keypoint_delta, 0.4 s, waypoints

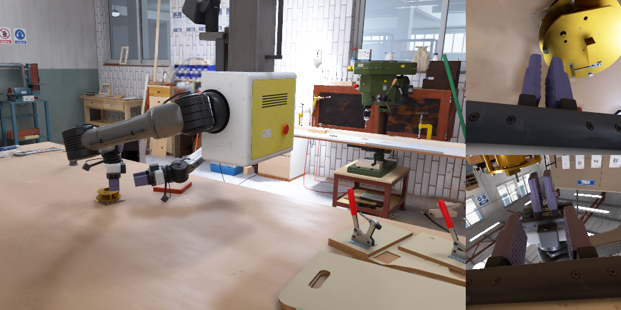R -378 461 1572, -95 14 -27, 27 0 -96, 46. L -465 486 1549, 0 100 0, -29 0 96, 10. Base. Camera 557, 0 22 98, 100 -1 0

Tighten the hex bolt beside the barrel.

R500500500 L499512501500500499500500499
